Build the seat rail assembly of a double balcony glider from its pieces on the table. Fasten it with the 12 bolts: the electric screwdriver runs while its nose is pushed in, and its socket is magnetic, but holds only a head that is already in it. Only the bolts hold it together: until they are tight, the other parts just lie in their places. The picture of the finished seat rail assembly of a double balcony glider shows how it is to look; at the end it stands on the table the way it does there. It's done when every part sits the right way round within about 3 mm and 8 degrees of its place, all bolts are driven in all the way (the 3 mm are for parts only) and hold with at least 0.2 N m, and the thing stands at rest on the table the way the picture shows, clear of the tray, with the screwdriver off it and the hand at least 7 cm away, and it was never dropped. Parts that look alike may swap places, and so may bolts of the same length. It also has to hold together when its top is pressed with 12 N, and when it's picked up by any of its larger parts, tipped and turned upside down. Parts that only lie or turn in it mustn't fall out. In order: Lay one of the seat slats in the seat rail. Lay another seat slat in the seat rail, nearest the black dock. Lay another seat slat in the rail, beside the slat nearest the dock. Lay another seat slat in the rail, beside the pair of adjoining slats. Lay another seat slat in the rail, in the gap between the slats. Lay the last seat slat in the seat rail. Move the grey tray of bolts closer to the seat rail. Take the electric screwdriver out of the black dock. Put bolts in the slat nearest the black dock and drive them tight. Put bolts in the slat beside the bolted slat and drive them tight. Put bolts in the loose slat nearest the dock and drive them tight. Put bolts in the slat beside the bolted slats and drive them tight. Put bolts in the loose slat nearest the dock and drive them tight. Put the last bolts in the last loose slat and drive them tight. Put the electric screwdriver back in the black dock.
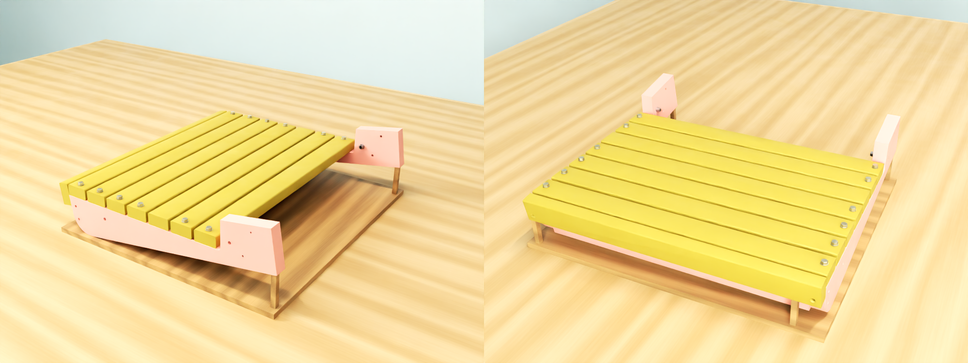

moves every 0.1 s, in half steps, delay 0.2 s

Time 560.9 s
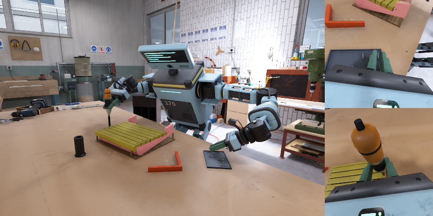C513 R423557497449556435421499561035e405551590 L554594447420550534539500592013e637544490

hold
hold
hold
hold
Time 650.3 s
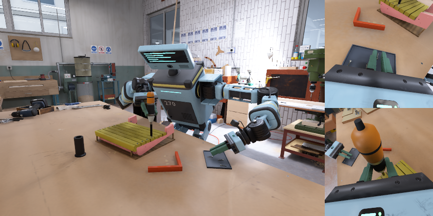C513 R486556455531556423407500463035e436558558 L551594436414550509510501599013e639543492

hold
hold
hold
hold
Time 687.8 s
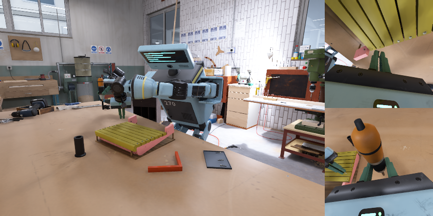C513 R398545552458557429414500551035e402549657 L439577515494591540401501484006e519534493

L502508501
L502506501
L500506500
L501506498
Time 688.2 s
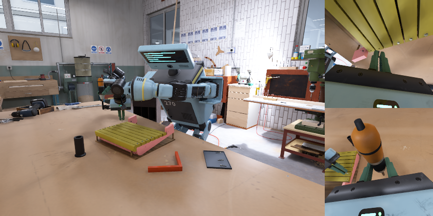C513 R398545552458557429414500551035e402549657 L439579515494591540401501484006e519534493

hold
hold
L500500500
hold
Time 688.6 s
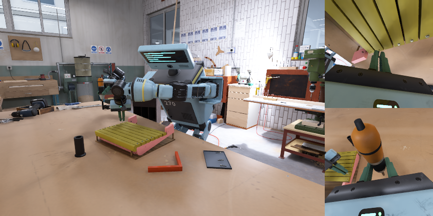C513 R398545552458557429414500551035e402549657 L439580515494591540401501484006e519535492

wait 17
L500502500
L499504502
L499506502
hold
L500504500
L501504498
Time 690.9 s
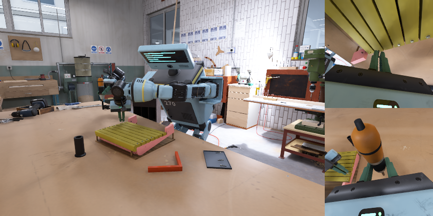C513 R398545552458557429414500551035e402549657 L439581515494591540401501484006e519535493

L501504498
L501504498
L500504500
L498504499
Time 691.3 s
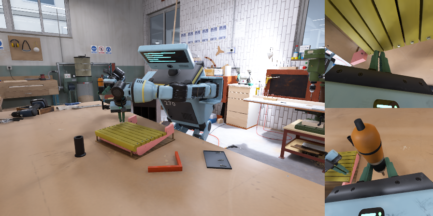C513 R398545552458557429414500551035e402549657 L439581515494591540401501484006e519536492

L500506500
L500506500
L500506500
L500506500
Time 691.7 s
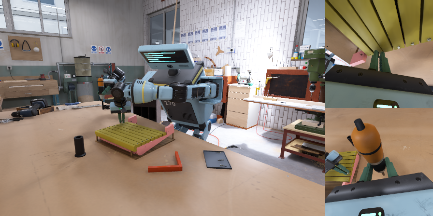C513 R398545552458557429414500551035e402549657 L439583515494591540401501484006e519536492

L502506501
L503504500
hold
hold
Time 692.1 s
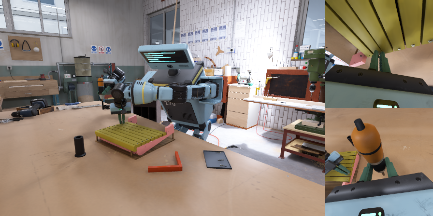C513 R398545552458557429414500551035e402549657 L439584515494591540401501484006e519537492

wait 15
L500498500
L502496501
hold
hold
hold
